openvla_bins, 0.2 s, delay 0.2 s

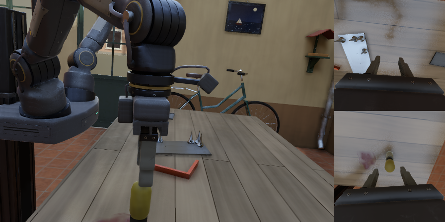R -36 91 400, -8 97 23, 15 24 -96, 60. L -67 -102 1243, -9 97 23, 1 -23 97, 50. Base. Camera 415, 9 -97 -23

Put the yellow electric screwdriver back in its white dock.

128 128 128 128 128 128 138 128 128 128 128 128 128 116 128 128 128
